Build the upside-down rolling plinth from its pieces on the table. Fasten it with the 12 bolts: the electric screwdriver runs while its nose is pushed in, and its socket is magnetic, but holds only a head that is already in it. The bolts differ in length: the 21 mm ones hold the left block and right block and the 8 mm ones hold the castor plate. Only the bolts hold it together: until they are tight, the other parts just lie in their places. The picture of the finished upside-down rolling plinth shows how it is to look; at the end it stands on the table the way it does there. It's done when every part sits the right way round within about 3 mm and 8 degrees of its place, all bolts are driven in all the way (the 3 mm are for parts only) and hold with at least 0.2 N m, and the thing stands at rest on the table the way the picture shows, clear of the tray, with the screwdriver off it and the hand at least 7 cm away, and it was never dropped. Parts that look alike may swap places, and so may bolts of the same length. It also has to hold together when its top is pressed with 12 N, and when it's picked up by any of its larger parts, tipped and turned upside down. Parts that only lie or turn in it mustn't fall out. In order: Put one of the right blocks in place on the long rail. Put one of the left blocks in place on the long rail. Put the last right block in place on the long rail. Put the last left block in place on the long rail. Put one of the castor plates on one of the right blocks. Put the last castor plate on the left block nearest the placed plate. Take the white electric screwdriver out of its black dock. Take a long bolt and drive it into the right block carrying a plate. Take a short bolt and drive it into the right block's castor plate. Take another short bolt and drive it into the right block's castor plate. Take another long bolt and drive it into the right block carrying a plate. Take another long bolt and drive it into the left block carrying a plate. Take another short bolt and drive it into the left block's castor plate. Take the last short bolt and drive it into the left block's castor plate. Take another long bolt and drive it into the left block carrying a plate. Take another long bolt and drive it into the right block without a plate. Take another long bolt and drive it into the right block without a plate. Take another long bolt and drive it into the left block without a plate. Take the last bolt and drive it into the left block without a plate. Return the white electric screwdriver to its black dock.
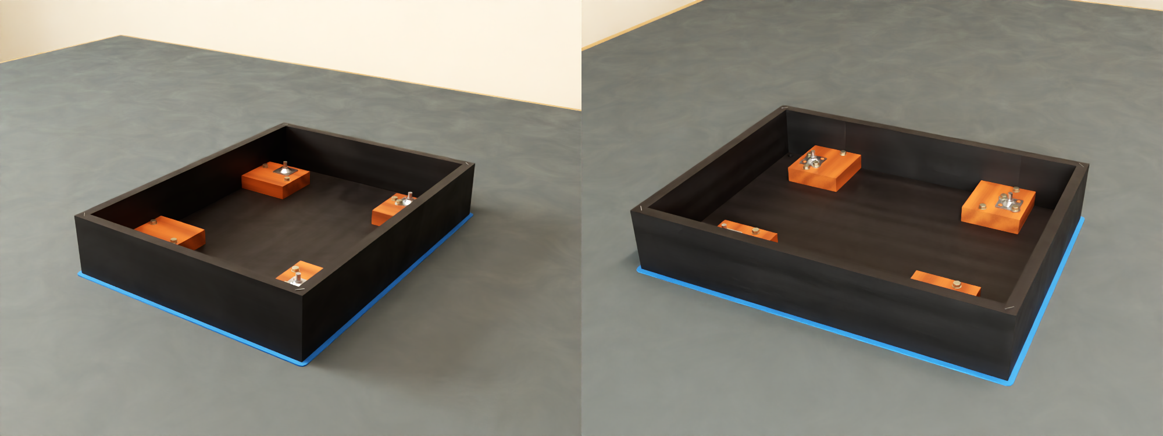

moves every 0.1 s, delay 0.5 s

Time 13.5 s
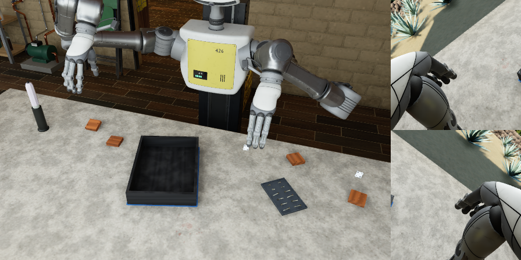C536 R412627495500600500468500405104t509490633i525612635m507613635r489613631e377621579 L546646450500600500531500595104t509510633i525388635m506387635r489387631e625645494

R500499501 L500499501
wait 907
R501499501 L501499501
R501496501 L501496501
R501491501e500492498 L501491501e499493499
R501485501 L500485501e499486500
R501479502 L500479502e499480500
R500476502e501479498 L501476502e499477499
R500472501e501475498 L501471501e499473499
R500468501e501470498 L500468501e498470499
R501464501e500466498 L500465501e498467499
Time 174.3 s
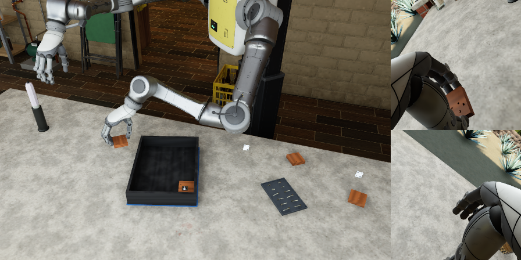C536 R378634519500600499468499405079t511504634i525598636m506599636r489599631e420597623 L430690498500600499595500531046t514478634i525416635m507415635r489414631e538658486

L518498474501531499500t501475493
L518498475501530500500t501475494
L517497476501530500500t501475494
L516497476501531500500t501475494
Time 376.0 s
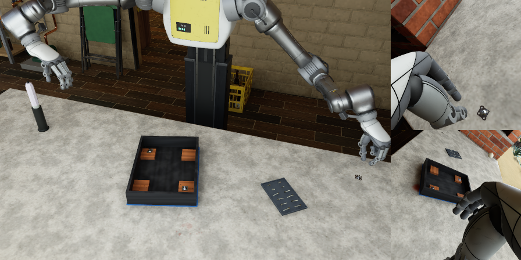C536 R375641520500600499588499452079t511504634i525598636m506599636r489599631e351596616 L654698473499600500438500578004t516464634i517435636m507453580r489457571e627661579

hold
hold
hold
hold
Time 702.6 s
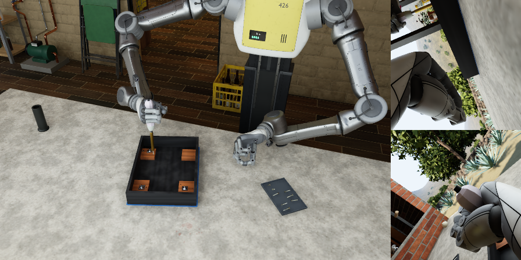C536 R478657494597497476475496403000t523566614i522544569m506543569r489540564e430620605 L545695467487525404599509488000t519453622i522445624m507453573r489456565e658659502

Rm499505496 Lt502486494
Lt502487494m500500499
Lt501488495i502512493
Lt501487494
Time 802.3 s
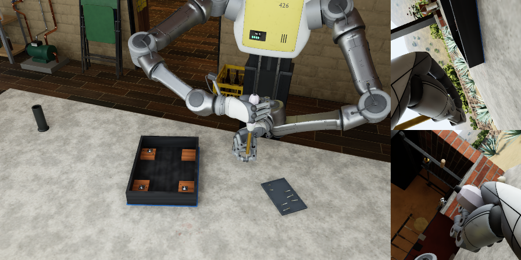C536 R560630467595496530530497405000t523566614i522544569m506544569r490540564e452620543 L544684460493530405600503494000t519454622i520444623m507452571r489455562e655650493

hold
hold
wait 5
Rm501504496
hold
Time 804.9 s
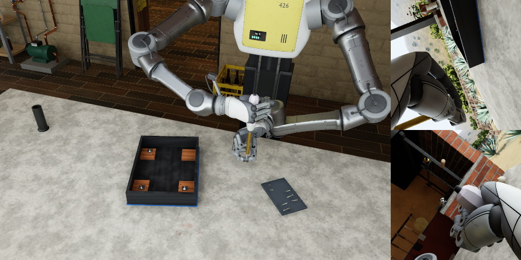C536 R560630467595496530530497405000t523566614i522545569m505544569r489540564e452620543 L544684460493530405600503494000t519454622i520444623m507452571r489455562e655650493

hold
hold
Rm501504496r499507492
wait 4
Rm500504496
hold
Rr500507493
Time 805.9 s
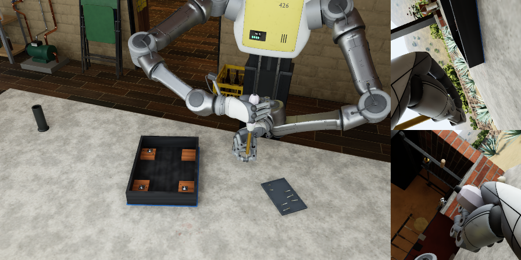C536 R560630467595496530530497405000t523566614i522544569m506543569r489540564e452620543 L544684460493530405600503494000t519454622i520444623m507452571r489455562e655650493

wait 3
Lt500495498i501505498r500500501
Rm499504496r499507494 L501497507t501487494i502512493m500500501
L501496514t502478489i504520487
L501496518t503474485i503524483m500500499r500499499
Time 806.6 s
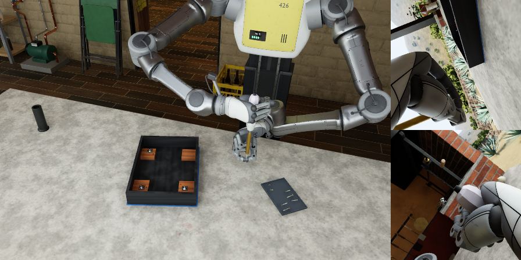C536 R560630467595496530530497405000t523566614i522544569m506543569r490540564e452620543 L544684460493530405600503494000t519454622i520444623m507452571r489455562e655650493

R500498501 L502496518t503475485i501523483m500500497r500499498
R492500500500502501500 L502497512t503476486i504523483
R482502498500504501500 Lt503475486
R469504497500507500500m500504496 Lt503475486m500499499r500500499
R459505496499510500500 Lt503475486
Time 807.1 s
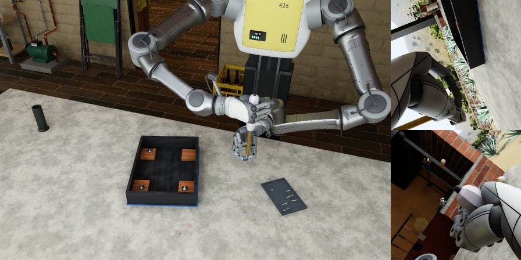C536 R560630467595496530530497405000t523566614i522544569m505543569r489540564e452620543 L544683463493530405600503494000t519452621i523445623m507452571r489455563e655652494

R452506496499511500500 Lt503475486
R450506496500512501500m501504496 Lt503475486
R449507495500512501500 Lt503475486
R450507494500512500500 Lt503475486
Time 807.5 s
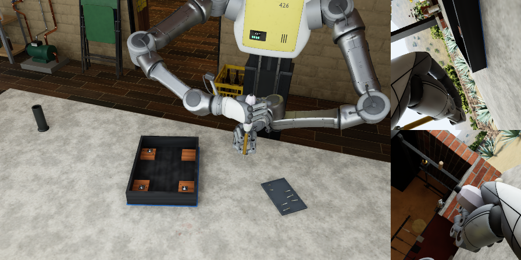C536 R555631466596496526526497404000t523566614i522544569m505543569r489540564e449620548 L544682467493530405600503494000t519453621i520446622m507452568r489454561e655653495

R449507494500512500500 Lt503475486
R450506495500511500500 Lt503475486
R450506494500511500500 Lt503475486
R450506493499512500500 Lt503475486
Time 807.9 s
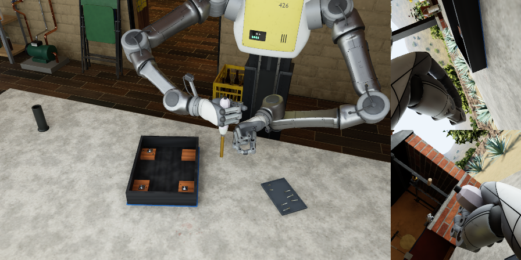C536 R534634463599497510510497401000t523566614i522544569m506543569r489540564e442622560 L544682467493530405600503494000t519453621i520446622m507451568r489454560e655653495

R451507493500512500500 Lt503475486
R451507493500512500500 Lt503475486
R452507493500512501500m499505497 Lt503475486
R453507493500512501500 Lt503475486
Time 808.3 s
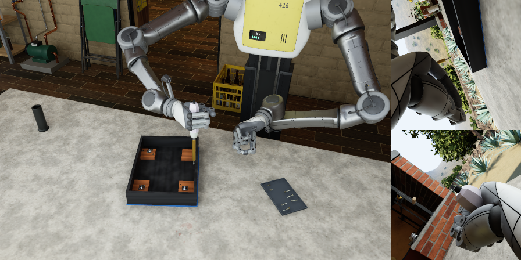C536 R512637460600496493493497400000t523566614i522544569m506543569r489540564e437623570 L544682467493530405600503494000t519453621i520446622m507451568r489454560e655653495

R452507494500512500500 Lt503475486
R452509495500512500500m500504496 Lt503475486
R465515497500509501500 Lt503475486
R481520498500505501500 Lt503475486
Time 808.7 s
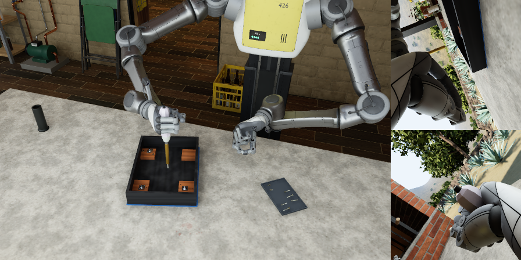C536 R492640456597496478477497403000t523566614i522544569m506543569r489540564e436624575 L544682467493530405600503494000t519453621i520446622m507451568r489454560e655653495

R494523499500502500500 Lt503475486
R500521499 Lt503475486
R502512500 Lt503475486
R502503501 Lt503475486
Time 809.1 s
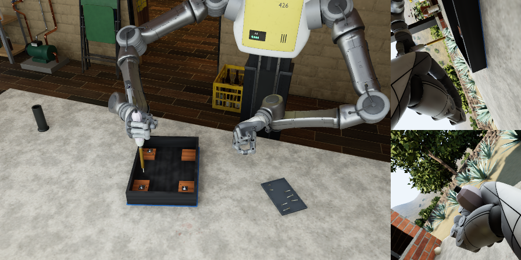C536 R469645452591496460460497409000t523566614i522544569m506544569r489540564e436627579 L544682467493530405600503494000t519453621i520446622m507451568r489454560e655653495

Lt503475486
Lt503475486
Rm501504496 Lt503475486
R502498501501500501500 Lt503475486
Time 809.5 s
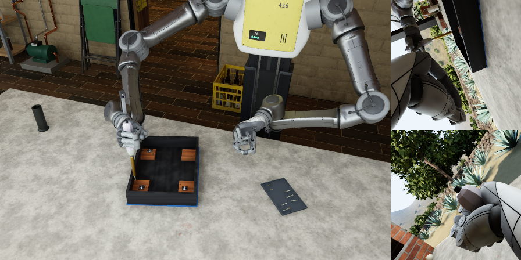C536 R465655452590495457457497410000t523566614i522544569m506544569r489540564e439632577 L544682467493530405600503494000t519453621i520446622m507451568r489454560e655653495

Lt503475486
Lt503475486
Lt503475486
Rm500504496 Lt503475486
Lt503475486
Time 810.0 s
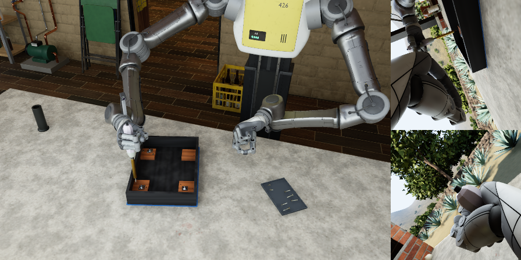C536 R465655452590495457457497410000t523566614i522544569m506544569r489540564e438632577 L544682467493530405600503494000t519453621i520446622m507451568r489454560e655653495

Lt503475486
Lt503475486
Lt503475486
Lt503475486
Ri501507494m499504496 Lt503475486
Lt503475486
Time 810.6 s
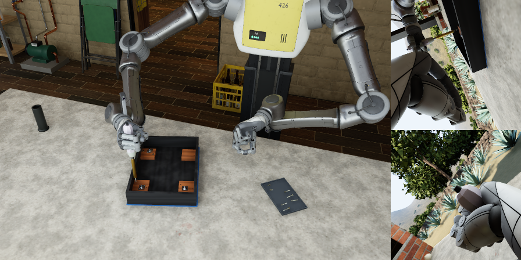C536 R465655452590496457457497410000t523566614i522544569m506544569r489540564e438632577 L544682467493530405600503494000t519453621i520446622m507451568r489454560e655653495

Lt503475486
Lt503475486
Lt503475486
Lt503475486
Lt503475486
Lt503475486
Rm501504496 Lt503475486
Lt503475486
Rr500507493 Lt503475486
Lt503475486
Lt503475486
Rr499507493 Lt503475486
Ri500506493 Lt503475486
Lt503475486
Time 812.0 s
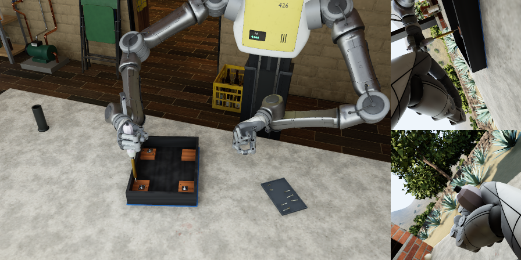C536 R465655452590496457457497410000t523566614i522545569m506544569r489540564e438632577 L544682467493530405600503494000t519453621i520446622m507451568r489454560e655653495

Lt503475486
Rm499504496 Lt503475486
Lt503475486
R501498500 Lt503475486
R500499499 Lt503475486
R499501498 Lt503475486
Ri501506493 Lt503475486
Lt503475486
Rm501504496 Lt503475486
Lt503475486
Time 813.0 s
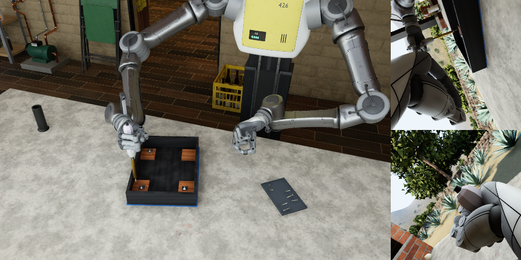C536 R465655452590496457457497410000t523566614i522545569m505544569r489540564e439632577 L544682467493530405600503494000t519453621i520446622m507451568r489454560e655653495

Lt503475486
Lt503475486
Lt503475486
Lt503475486
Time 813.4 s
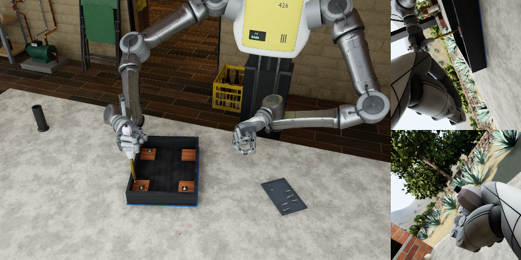C536 R465656451590496457457497410000t523566614i522544569m506544569r489540564e439632576 L544682467493530405600503494000t519453621i520446622m507451568r489454560e655653495

Lt503475486
Lt503475486
Lt503475486
Lt503475486
Lt503475486
Rm499504496 Lt503475486
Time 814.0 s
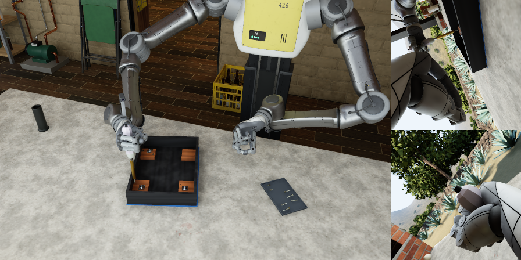C536 R465656451590496457457497410000t523566614i522545569m506544569r489540564e439632576 L544682467493530405600503494000t519453621i520446622m507451568r489454560e655653495

Lt503475486
Lt503475486
Lt503475486
Ri501506494 Lt503475486
Lt503475486
Lt503475486
Rm501504496 Lt503475486
Lt503475486
Lt503475486
Lt503475486
Lt503475486
